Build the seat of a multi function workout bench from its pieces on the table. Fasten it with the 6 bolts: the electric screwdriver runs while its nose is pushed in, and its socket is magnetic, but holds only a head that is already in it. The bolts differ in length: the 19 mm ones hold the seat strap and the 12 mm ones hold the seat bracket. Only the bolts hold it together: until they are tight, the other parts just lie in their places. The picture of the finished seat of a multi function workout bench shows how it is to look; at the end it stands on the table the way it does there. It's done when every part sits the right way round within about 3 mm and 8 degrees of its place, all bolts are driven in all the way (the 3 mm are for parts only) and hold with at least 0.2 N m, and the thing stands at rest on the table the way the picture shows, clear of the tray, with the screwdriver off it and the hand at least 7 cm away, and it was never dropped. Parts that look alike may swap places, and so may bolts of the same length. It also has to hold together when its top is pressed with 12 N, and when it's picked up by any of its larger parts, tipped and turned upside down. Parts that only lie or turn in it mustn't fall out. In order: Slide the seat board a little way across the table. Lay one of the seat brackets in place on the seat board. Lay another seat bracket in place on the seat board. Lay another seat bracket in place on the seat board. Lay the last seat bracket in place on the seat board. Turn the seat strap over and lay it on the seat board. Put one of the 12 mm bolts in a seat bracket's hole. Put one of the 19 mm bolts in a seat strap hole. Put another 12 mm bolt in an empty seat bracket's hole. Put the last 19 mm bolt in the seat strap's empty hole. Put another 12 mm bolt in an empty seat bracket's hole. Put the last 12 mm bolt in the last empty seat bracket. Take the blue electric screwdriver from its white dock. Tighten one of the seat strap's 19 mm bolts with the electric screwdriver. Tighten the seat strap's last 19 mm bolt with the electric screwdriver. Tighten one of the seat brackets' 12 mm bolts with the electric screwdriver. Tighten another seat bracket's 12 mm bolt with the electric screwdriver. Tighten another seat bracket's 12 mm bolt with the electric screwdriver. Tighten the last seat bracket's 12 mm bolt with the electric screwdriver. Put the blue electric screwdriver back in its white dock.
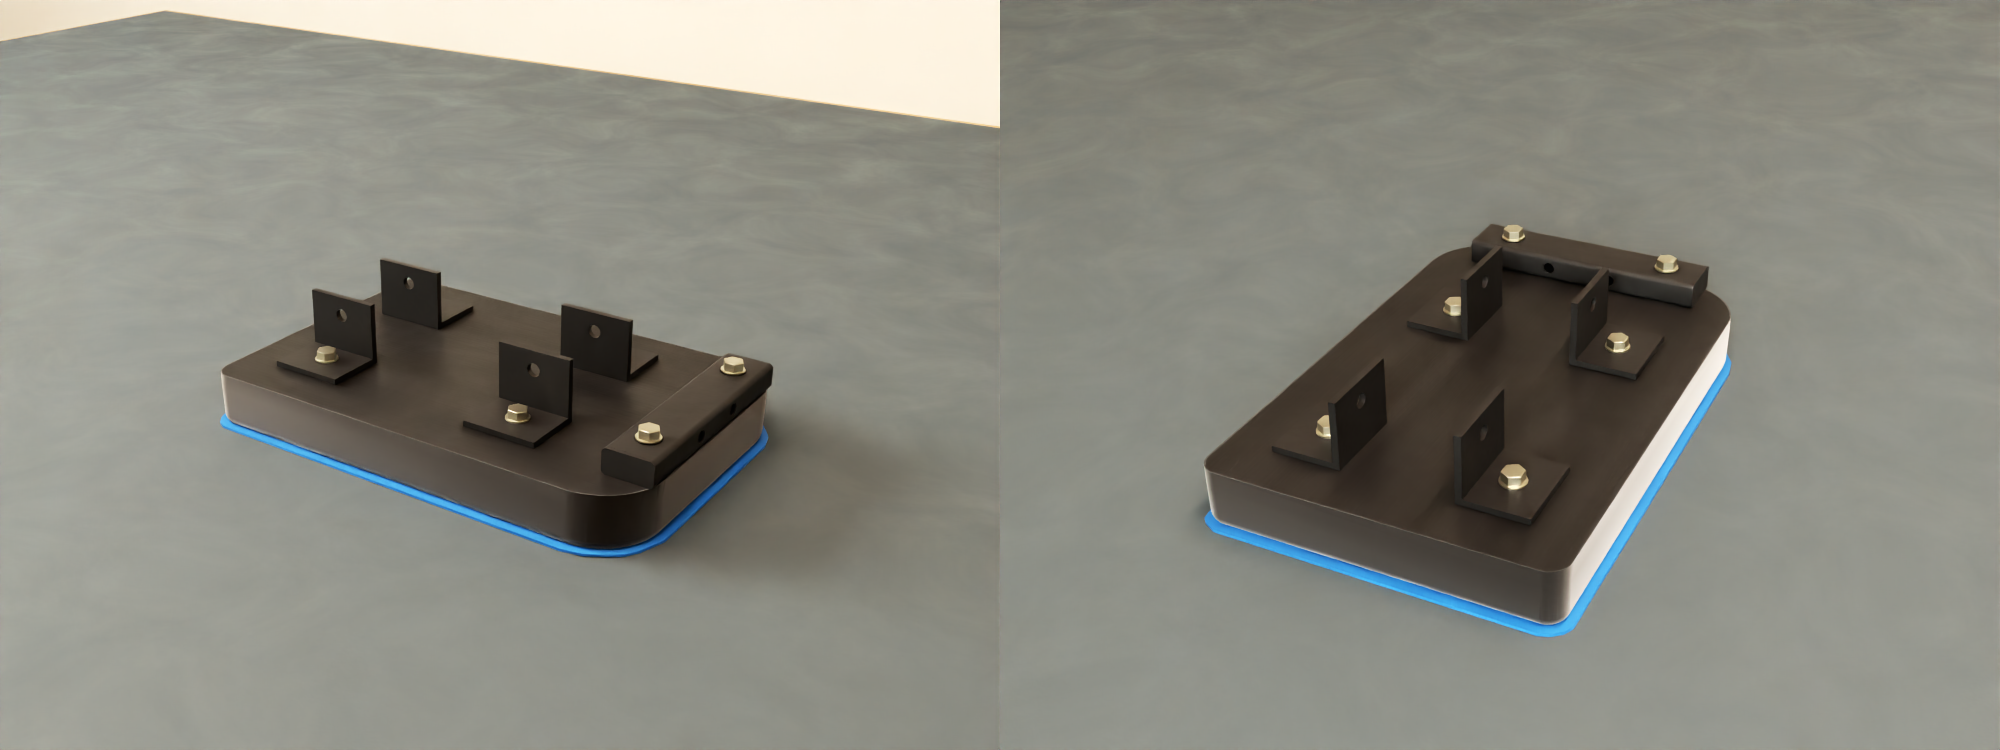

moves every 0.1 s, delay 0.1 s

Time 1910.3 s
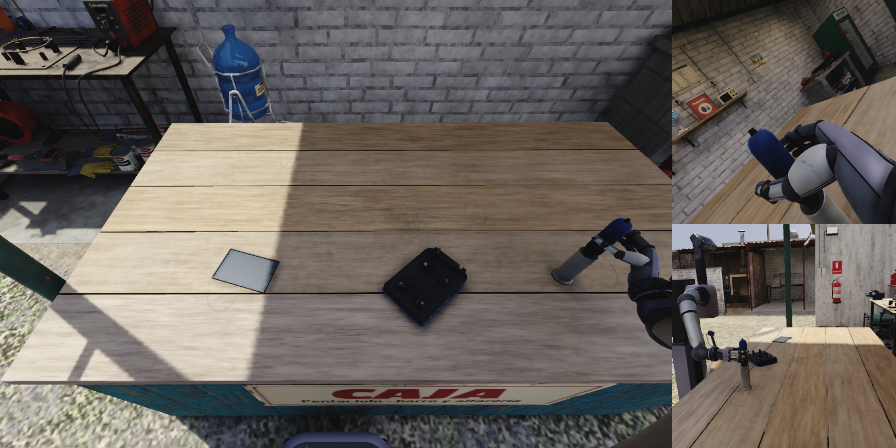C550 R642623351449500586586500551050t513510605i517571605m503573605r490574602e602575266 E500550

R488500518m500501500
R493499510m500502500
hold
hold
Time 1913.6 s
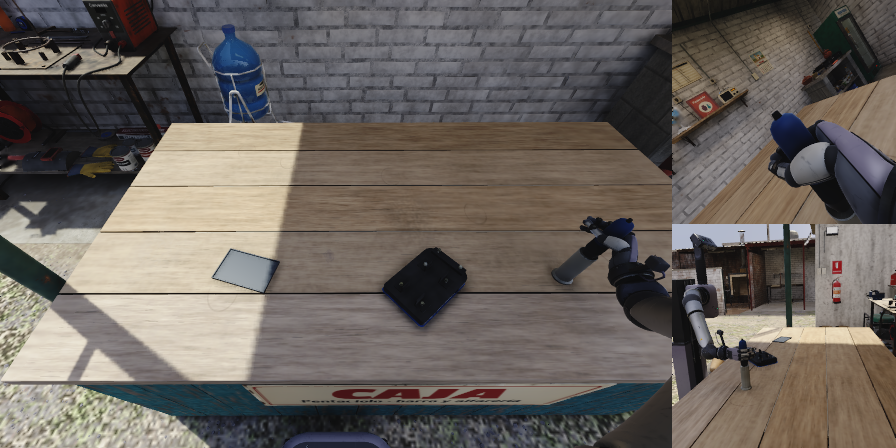C550 R639623357449501586586501551000t512537602i516543604m503542603r489541602e601576269 E500550

Rt505525485i500479488m501495497
Rt505521488i498478488r500499500
Rm502495498
hold
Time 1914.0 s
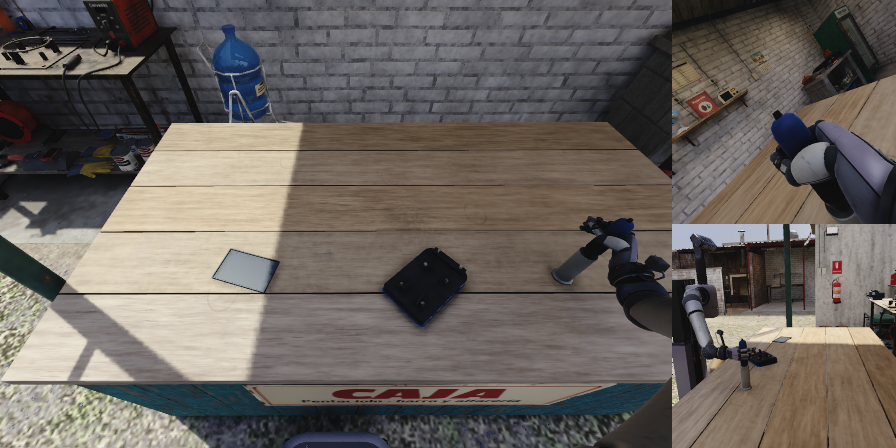C550 R639623357449501586586501551000t512541600i518542604m503540602r489540602e601576269 E500550

Rt505522487i498477487r500499500
hold
hold
hold
Ri498476486
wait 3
R499497500t505522487
R499489499
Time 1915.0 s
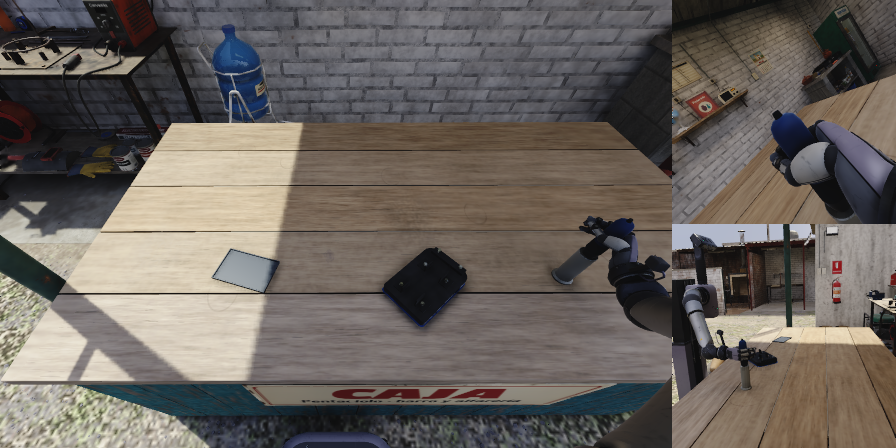C550 R639623357449501586586501551000t513540601i518542605m505540603r489539602e601576269 E500550

R499478499
R498466499t505522488
R498457499i498476485
R499454498
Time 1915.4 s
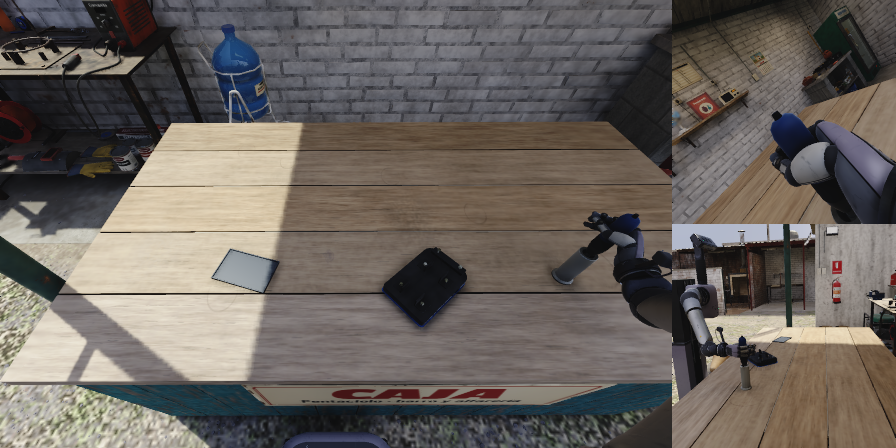C550 R639617356449500586586501551000t513540601i518542605m505540603r489539602e602569264 E500550

R500454499m499495497e505475479
R499456498
R498457499t506523487i498476486r500499500
R498461499m501495497r502494497
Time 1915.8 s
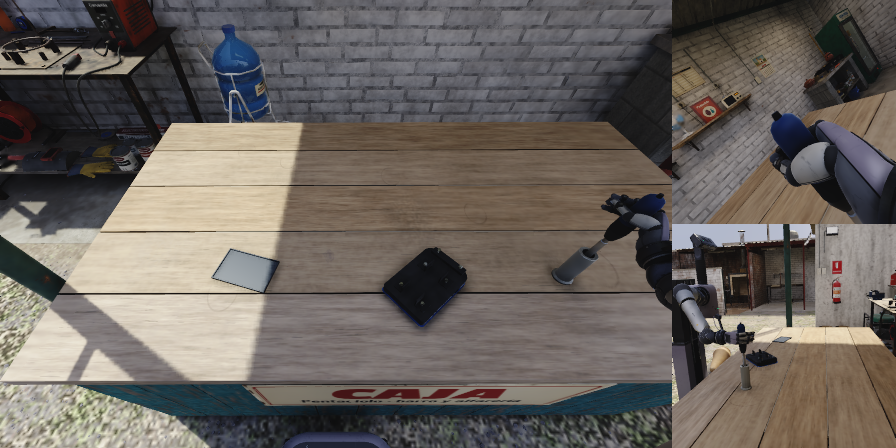C550 R639604356449500586586501551000t512540601i518541604m503539602r489539602e604563259 E500550

R499468499
R499479499i498476485
Rr499500500
Ri497475484
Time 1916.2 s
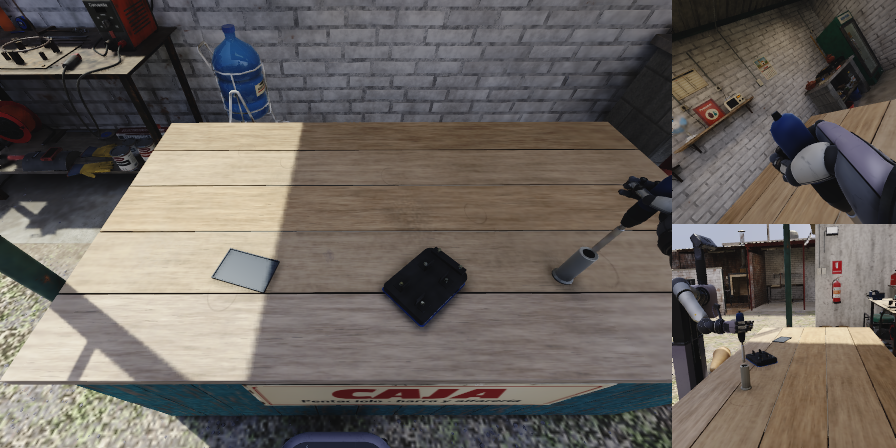C550 R639594356449500586586500551000t512540601i518541605m504539602r491534600e603555257 E500550

Rt507523487r500501500
hold
Ri497476485r501499500
Rt507522488
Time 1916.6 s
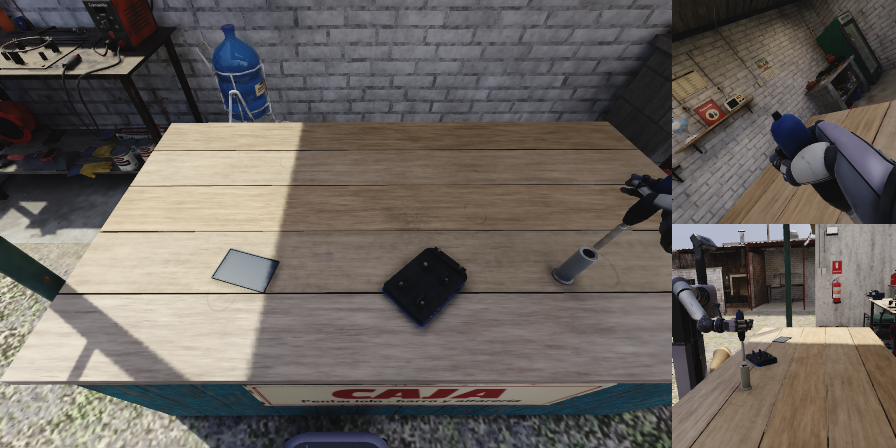C550 R639593356449500586586501551000t512540601i518540604m504539602r491535600e603555257 E500550

hold
Rr500499499
hold
Rt508522488
Ri497475484
Rr500501500
hold
hold
hold
hold
Rt509522488
hold
hold
hold
hold
hold
hold
Ri497474483
hold
hold
Rt510522488
hold
hold
hold
hold
hold
hold
hold
hold
hold
hold
Ri497474482
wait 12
Ri497474482
hold
Rt511523487
hold
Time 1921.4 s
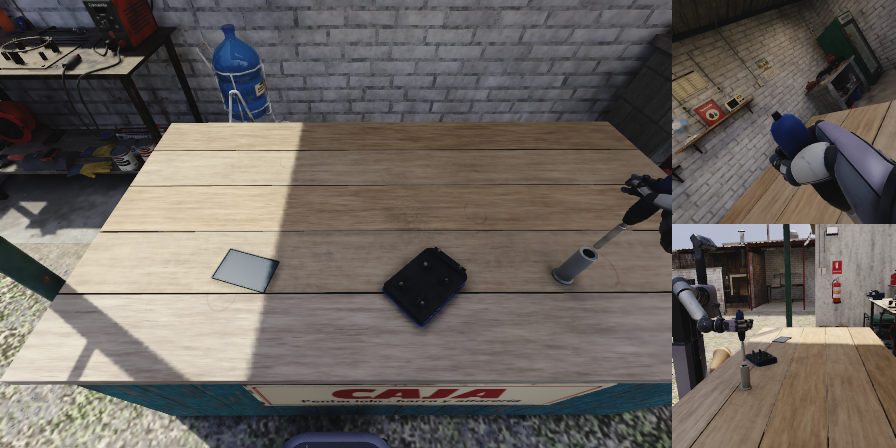C550 R639593356449500586586501551000t512539601i518540604m504539602r491537600e603555257 E500550

hold
hold
hold
hold
hold
hold
hold
hold
hold
hold
hold
hold
hold
hold
hold
hold
hold
Rr500501500
hold
hold
hold
hold
hold
hold
hold
hold
hold
hold
hold
hold
hold
hold
hold
hold
hold
hold
hold
hold
hold
hold
hold
hold
hold
hold
hold
hold
hold
hold
hold
hold
hold
hold
hold
hold
hold
hold
hold
hold
hold
hold
hold
hold
hold
hold
hold
hold
hold
hold
hold
hold
hold
hold
hold
hold
hold
hold
hold
hold
hold
hold
hold
hold
hold
hold
hold
hold
hold
hold
hold
hold
hold
hold
hold
hold
hold
hold
Rt511522488
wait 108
R493499500499499500500
R482501502499497500500
R467504504500494500500
R452507506500491500500
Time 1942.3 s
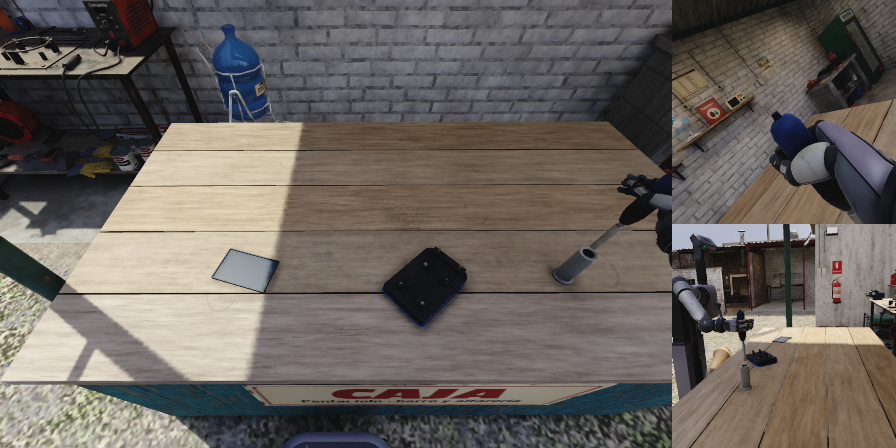C550 R635594357447500585585501553000t512539601i518540604m504539602r491537600e602554257 E500550

R443510508500490500500e500499500
R439512509500489500500
R438513508500489500500
R439513507500488499500
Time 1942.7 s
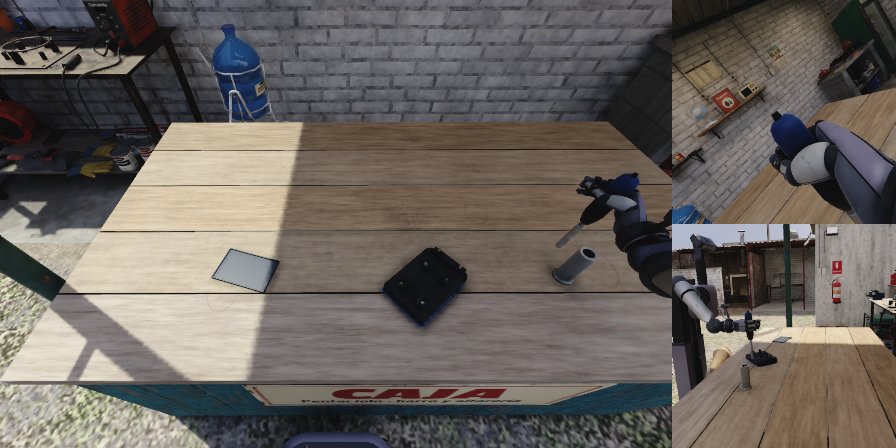C550 R618597359439500579579501561000t512539601i518540604m504539602r491537600e602553257 E500550

R438511506500488499500
R437510505500488499500
R436509505499488500500
R437510506499488500500e497504513
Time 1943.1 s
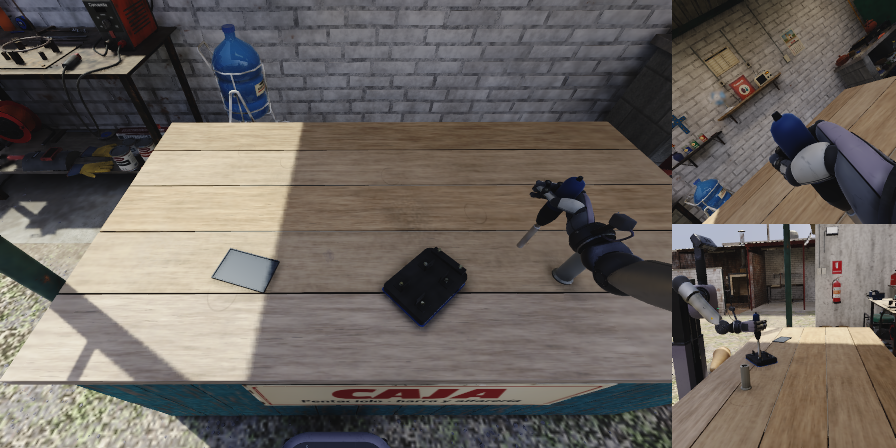C550 R598601360429500570570500571000t512539601i518540604m504539602r491537600e602554259 E500550

R437510508500488500500
R437509510500488500500
R439509510500489500500
R443509508500490499500
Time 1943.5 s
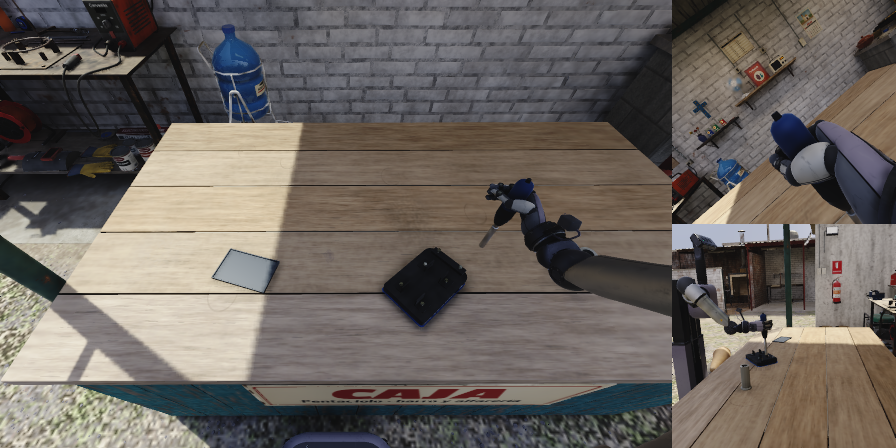C550 R574605363419499559559501581000t512539601i518540604m504539602r491537600e599555267 E500550

R451509505500492499500
R461507504500493499500
R471504503499495500500
R478502502499496500500
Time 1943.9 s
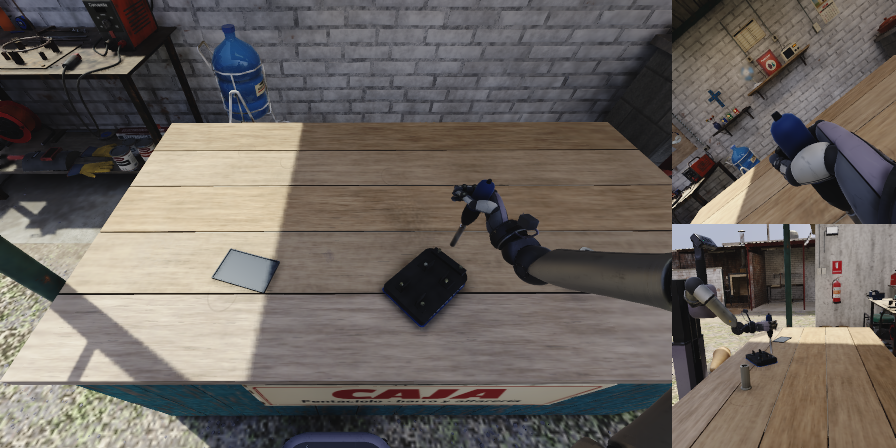C550 R561608364415499552552500585000t512539601i518540604m504539602r491537600e596556272 E500550

R484501501500497500500
R488500500500498499500
R491499501500498499500
R493498501
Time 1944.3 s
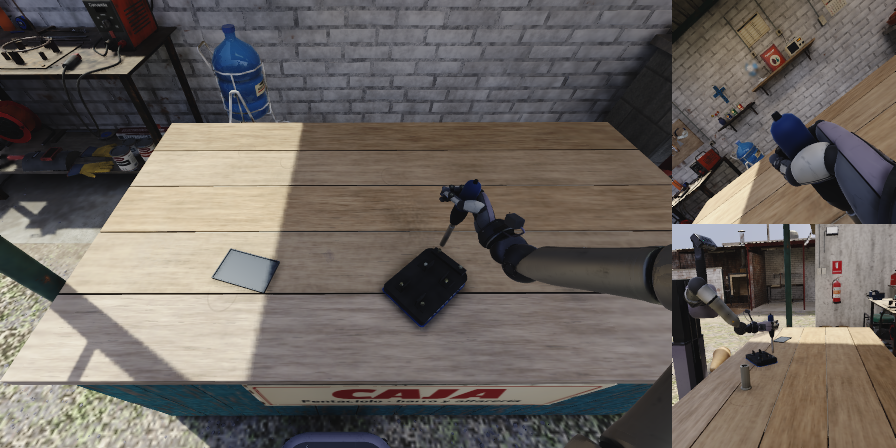C550 R556609365413499549549501587000t512539601i518540604m504539602r491537600e594556275 E500550

R495499501
hold
hold
hold
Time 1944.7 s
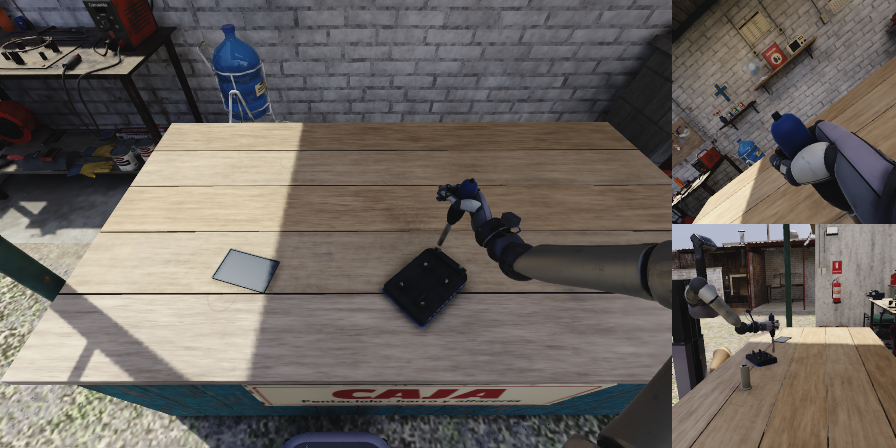C550 R555609365413500549549501587000t512539601i518540604m504539602r491537600e593556276 E500550

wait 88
R499500499
R499502499
R499504498499500499500
R499505498499500498500
R499506498
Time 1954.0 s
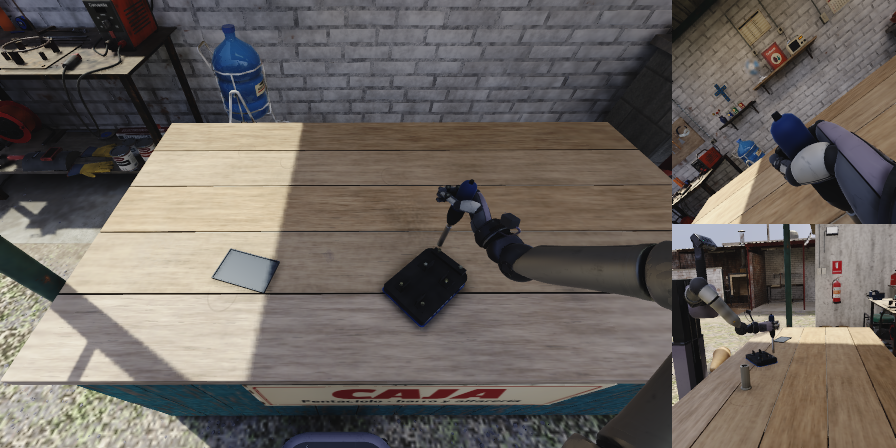C550 R555610365413500549549501587000t512539601i518540604m504539602r491537600e593557277 E500550

R500506499499500498500
R500505499
R500504499
R500503499t511523487r500499500
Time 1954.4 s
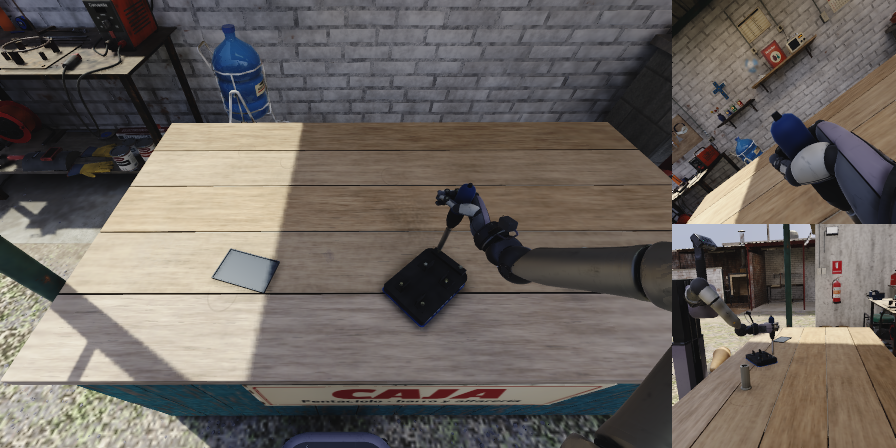C550 R555613365413502549549501587000t512539601i518540604m504539602r491537600e593557277 E500550

R499502499
R499502499
R499503499r500499499
R499503500
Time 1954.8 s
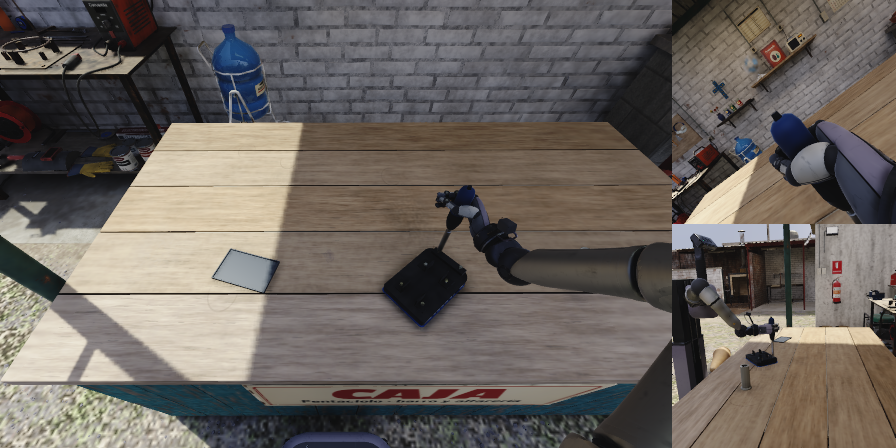C550 R555614365413502549549501587000t512540601i518540604m504539602r491536600e593558278 E500550

Rr500499499
R499503499
R499503499
R499502499
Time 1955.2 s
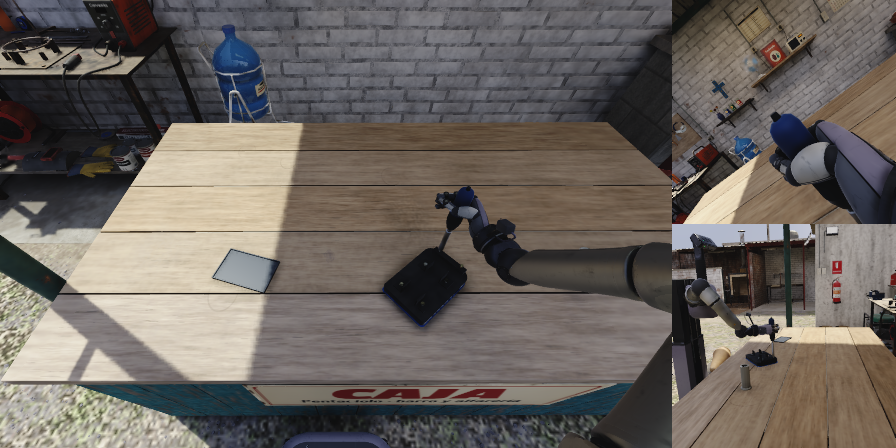C550 R556615366413502549549501587000t512540601i518539604m504539602r490535599e593559279 E500550

hold
R499501499499500500500
R499502500
hold
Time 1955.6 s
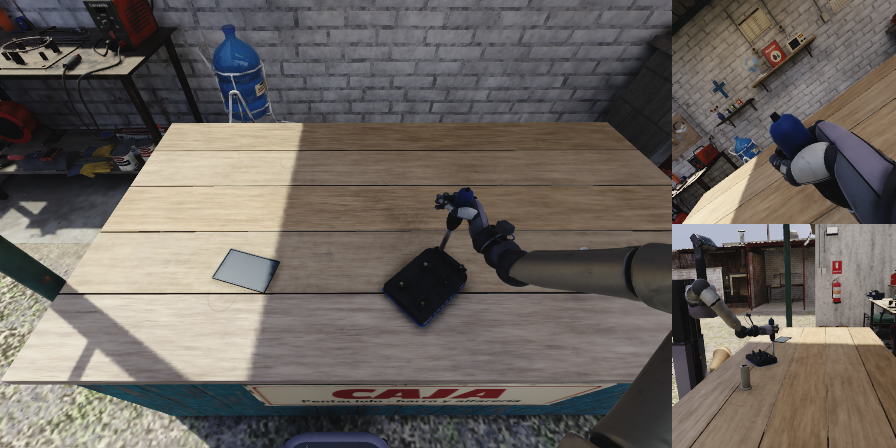C550 R556615365413502549549500587000t512540601i518539604m504539602r490536599e593559279 E500550

R499503499r500499499
hold
hold
R499503499
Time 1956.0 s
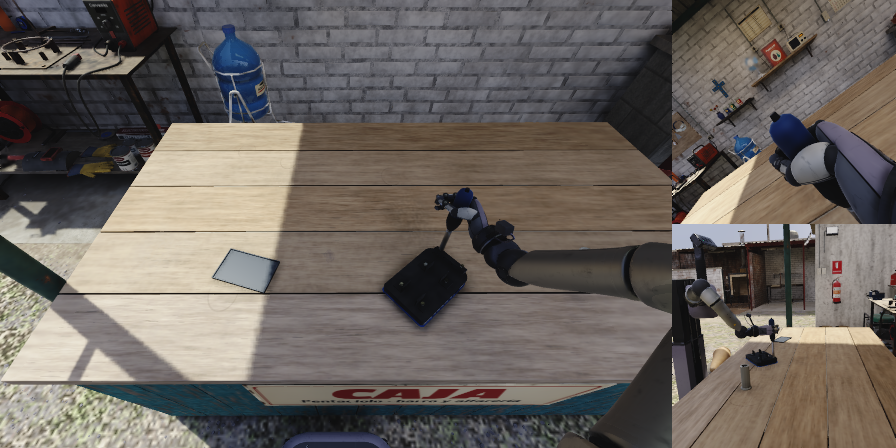C550 R555616365413503548548500587000t512540601i518539604m504539602r490535599e592559279 E500550

hold
hold
R499503499r501499500
Rt510522488
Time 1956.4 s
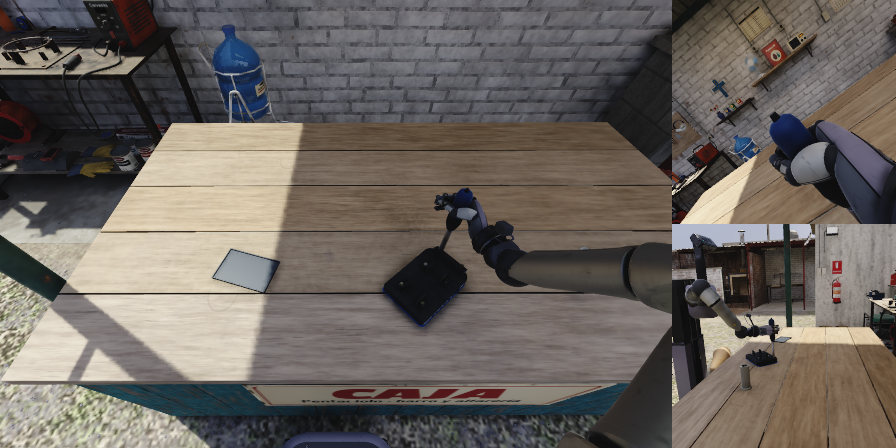C550 R555616365413503548548500587000t512540601i518539604m504539602r491535599e592559279 E500550

hold
Rr500499499
hold
R499503499
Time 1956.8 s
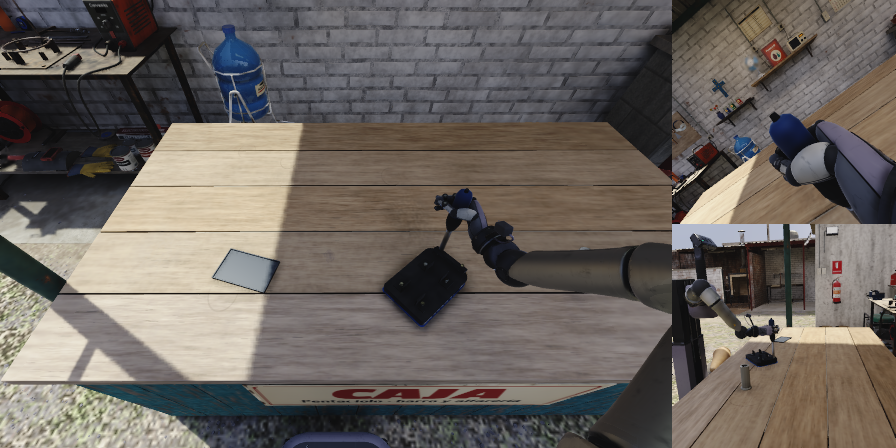C550 R555616365413503548548500587000t512540601i518539604m504539602r491535598e592559279 E500550

hold
hold
hold
hold
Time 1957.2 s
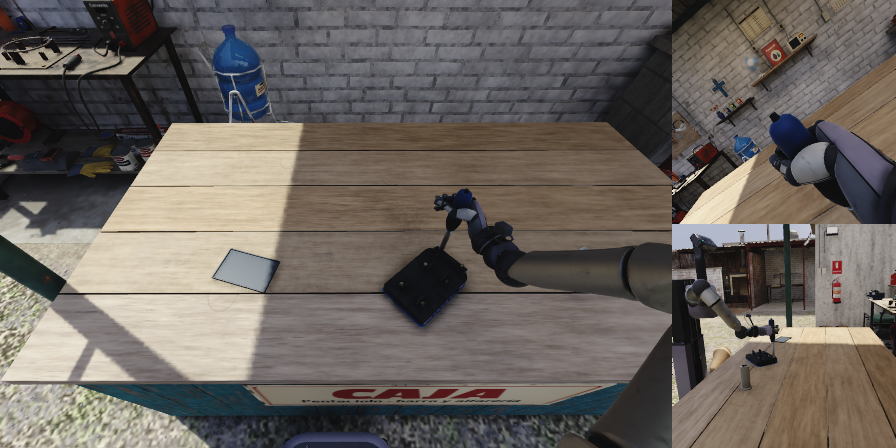C550 R555616365413503548548500587000t512540601i518539604m504539602r491535598e592559280 E500550

hold
hold
R500503499
Rr500499499
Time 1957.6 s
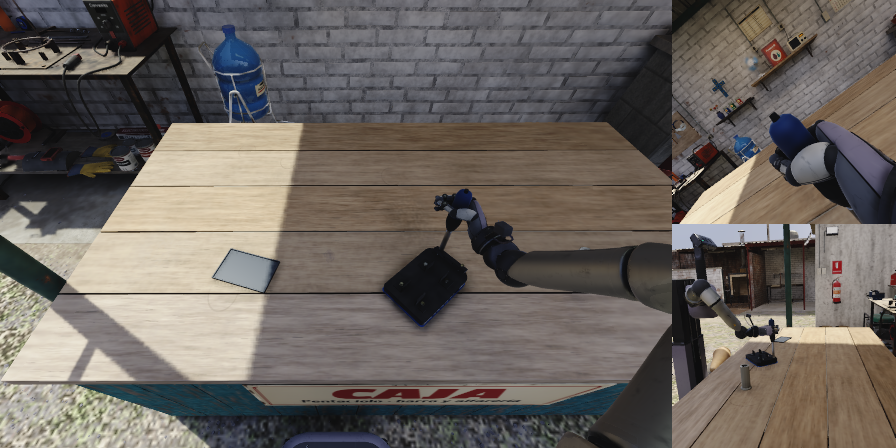C550 R555616365413503548548500587000t512540601i518539604m504539602r491535598e592559280 E500550

R500504499
hold
R499504499
R499504499
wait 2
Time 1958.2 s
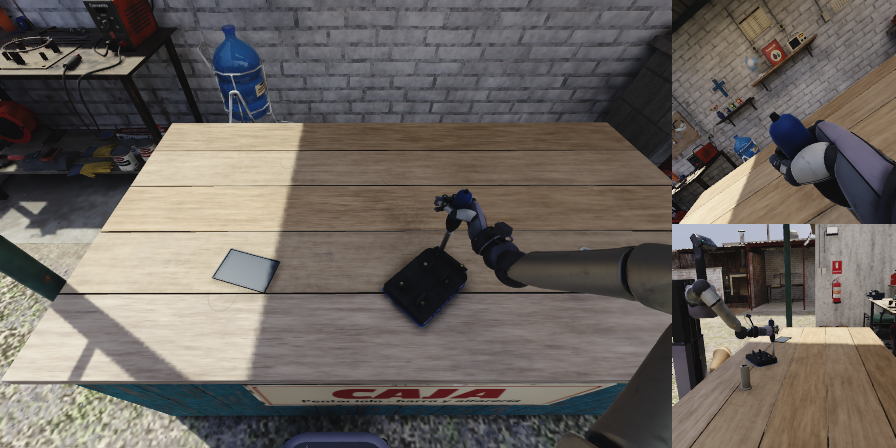C550 R555617365413503548548500587000t512540601i518539604m504539602r491535598e592560280 E500550

R500504500
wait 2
R500504500
hold
R500505500
hold
R500506499
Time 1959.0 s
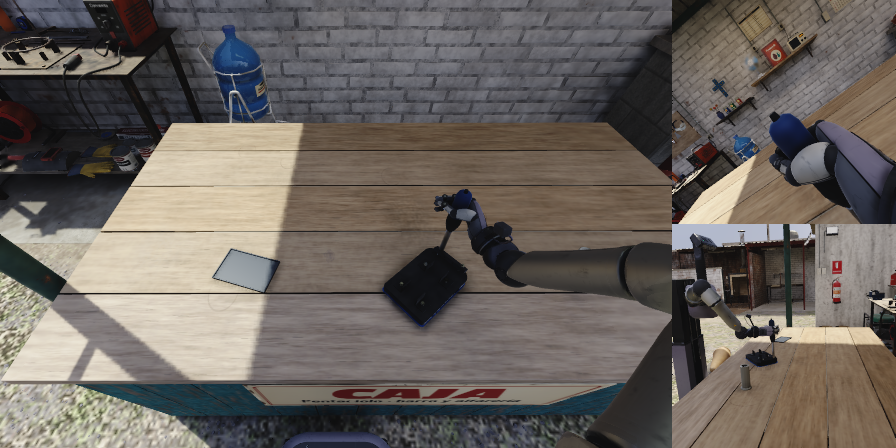C550 R555617366413503548548500587000t512540601i518539604m504539602r491535598e592560280 E500550

R500500501500500500500
R500500500
R500500500499500501500
hold
hold
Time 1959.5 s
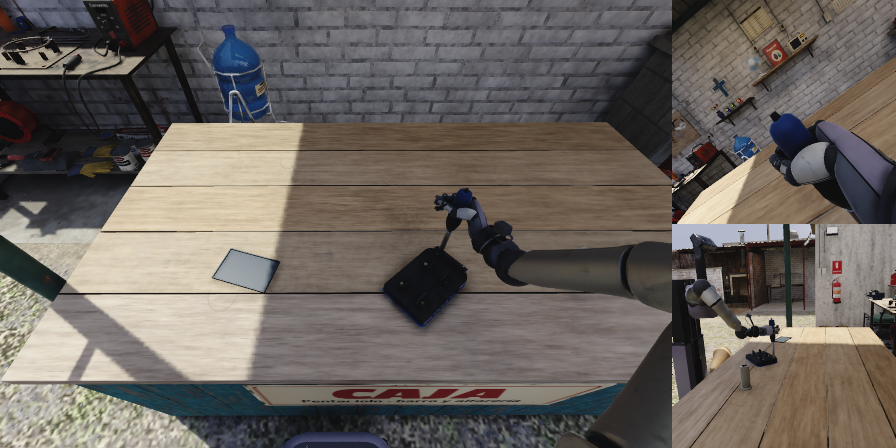C550 R556616366413504548548500588000t512540601i518539604m504539602r491535598e592559280 E500550

hold
hold
Rt511523487
hold
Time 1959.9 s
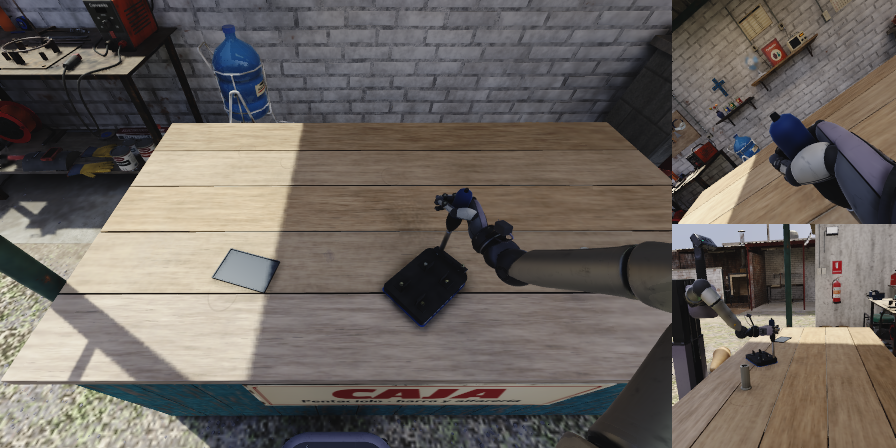C550 R555616366413504548548500588000t512540601i518539604m504539602r491535598e592559280 E500550

hold
Rr500499499
hold
hold
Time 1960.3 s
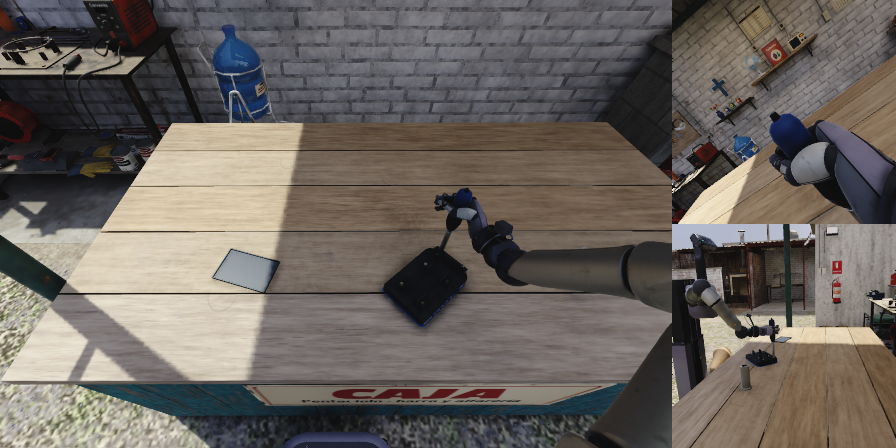C550 R555616366413504548548500588000t512540601i518539604m504539602r491534597e592559280 E500550

hold
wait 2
Rr500500501
hold
Rr501499500
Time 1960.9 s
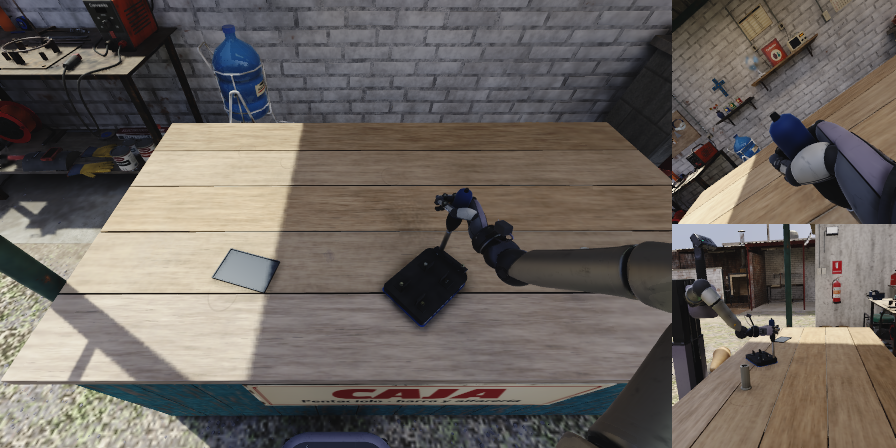C550 R555616366412504548548500588000t512540601i518539604m504539602r490535598e592559280 E500550

Rr501498499
hold
Rr500499499
hold
hold
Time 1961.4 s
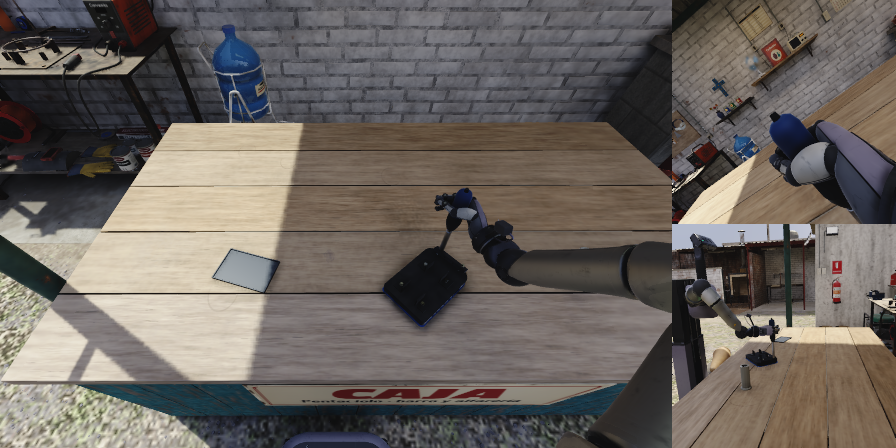C550 R555616366412504548548500588000t512540601i518539604m504539602r491534597e592559280 E500550

hold
hold
hold
hold
hold
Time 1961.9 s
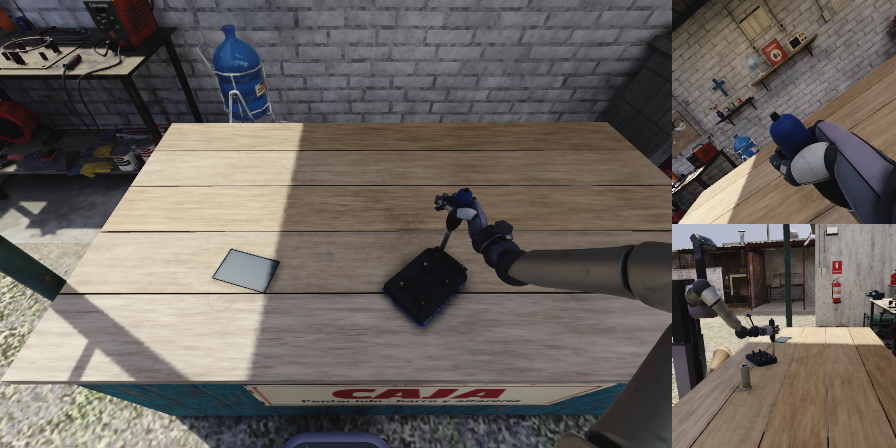C550 R555616366413504548548500588000t512540601i518539604m504539602r491534597e592559280 E500550

hold
hold
hold
hold
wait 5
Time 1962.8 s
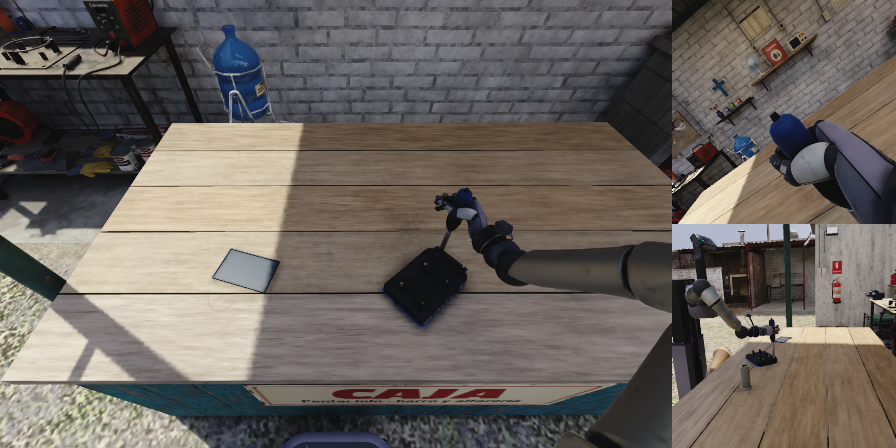C550 R555616366413504548548500588000t512540601i518539604m504539602r491534597e592559280 E500550

hold
hold
hold
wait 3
Rr500501500
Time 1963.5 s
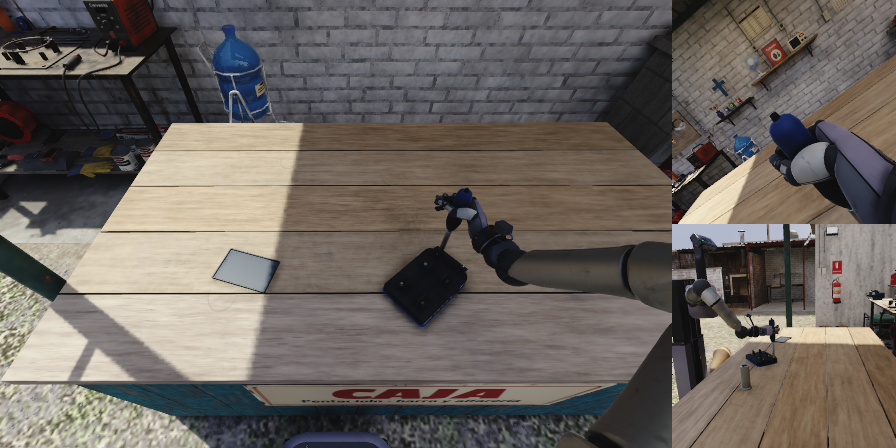C550 R555616366413504548548500588000t512540601i518539604m504539602r491534597e592559280 E500550

hold
hold
hold
hold
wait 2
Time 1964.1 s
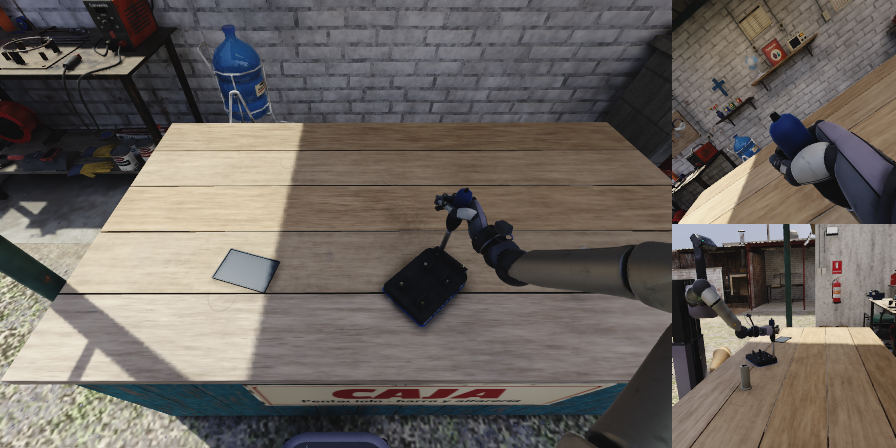C550 R555616366413504548548500588000t512540601i518539604m504539602r491535597e592559280 E500550

hold
hold
hold
hold
hold
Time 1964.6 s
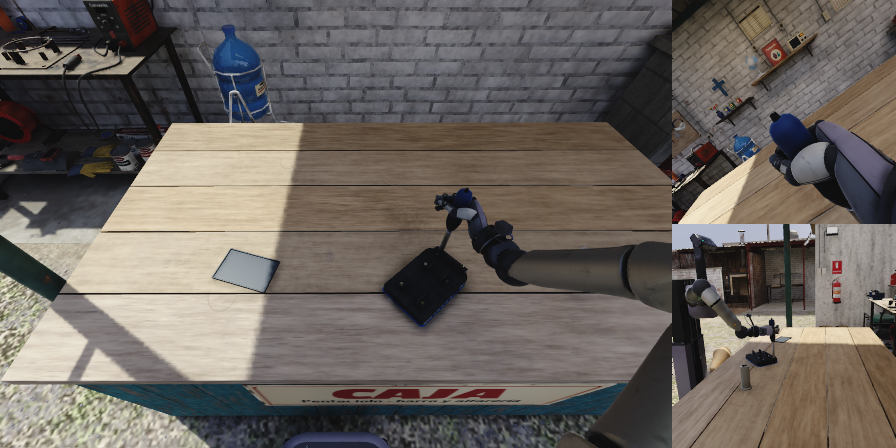C550 R555616366413504548548500588000t512540601i518539604m504539602r491535597e592559280 E500550

hold
hold
hold
hold
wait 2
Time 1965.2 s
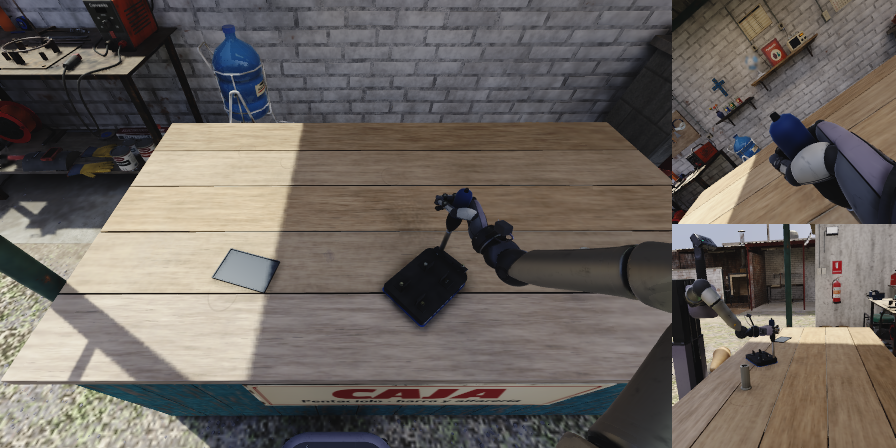C550 R555616366413504548548500588000t512540601i518539604m504539602r491535597e592559280 E500550

hold
hold
hold
hold
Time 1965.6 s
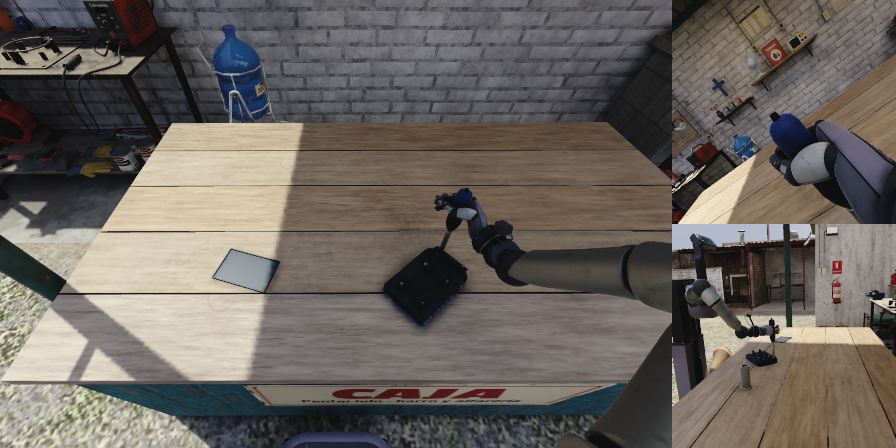C550 R555616366413504548548500588000t512540601i518539604m504539602r491535597e592559280 E500550

hold
hold
hold
hold
